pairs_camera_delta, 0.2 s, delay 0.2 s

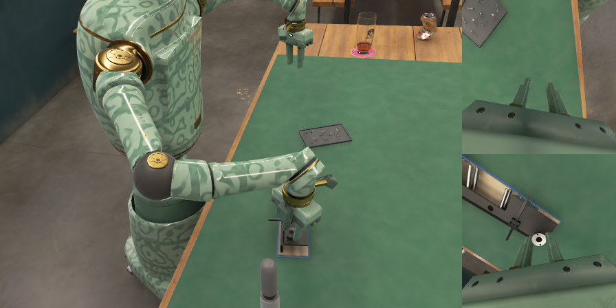R 144 180 1029, 0 72 70, 62 55 -57, 27. L 219 -314 1488, 8 78 62, -69 -40 60, 33. Base. Camera 856, -9 -78 -62

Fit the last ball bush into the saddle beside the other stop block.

R: position x=-3 y=+2 z=+6 rotation rx=-5.6 ry=+3.2 rz=-2.8 grip=-10 | L: position x=+0 y=+0 z=+0 | base forward=+0 left=+0 turn_left=+0.0
